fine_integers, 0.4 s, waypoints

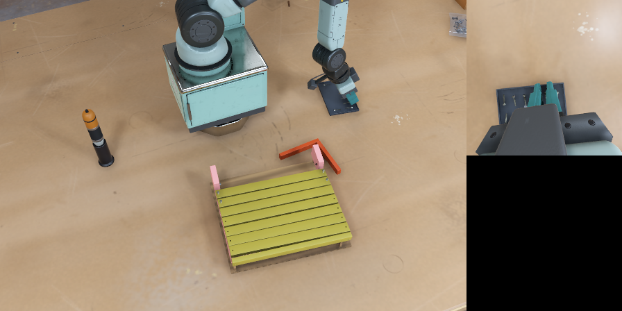R 116 409 24, 4 44 -90, 100 -10 0, 12. Camera 1105 -281 1219, -60 17 -78, 33 94 -5
11578,40928,2375,-20706,-18767,-4822,1209

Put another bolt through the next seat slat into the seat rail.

11590,40953,1993,-20757,-18767,-4717,1209
